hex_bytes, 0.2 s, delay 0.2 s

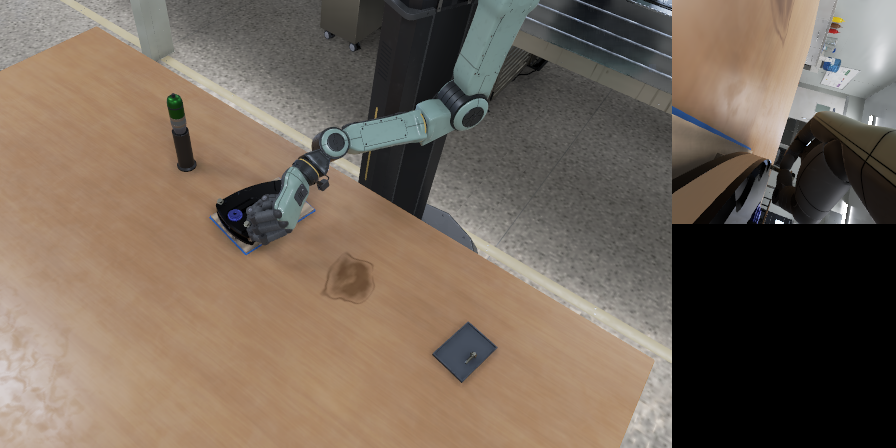R -130 932 742, -89 41 -17, 17 -4 -98, 0, tips 22 46 129, 25 64 131, 9 54 76, -14 52 67. Base. Camera 998, 6 77 63, 100 -7 0

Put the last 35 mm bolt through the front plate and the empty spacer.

81A7FC7F77FF7777F7FFF800800800800800800800800800800800800800800800
